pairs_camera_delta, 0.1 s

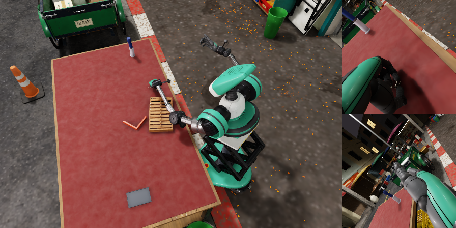R 240 -563 1946, -99 10 -9, -14 -83 53, 0, tips 64 96 80, 23 80 105, 5 84 111, -13 78 105, -32 68 91. L -123 -216 2068, 1 53 85, 29 81 -51, 5, tips 17 -32 106, 18 -61 108, 7 -43 74, -10 -40 66, -21 -39 59. Base. Camera 1579, -2 -56 -83

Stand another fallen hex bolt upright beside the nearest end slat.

R: position x=+0 y=+0 z=+0 thumb thumb_x=+0 thumb_y=+0 thumb_z=+0 index index_x=-1 index_y=-1 index_z=+0 middle middle_x=+0 middle_y=+0 middle_z=+0 ring ring_x=+0 ring_y=+0 ring_z=+0 | L: position x=+0 y=+0 z=+0 grip=+1 thumb thumb_x=+0 thumb_y=+0 thumb_z=+0 index index_x=-1 index_y=-1 index_z=+0 middle middle_x=+0 middle_y=+0 middle_z=-1 ring ring_x=+0 ring_y=+0 ring_z=+0 little little_x=+0 little_y=+0 little_z=+0 | base forward=+0 left=+0 turn_left=+0.0
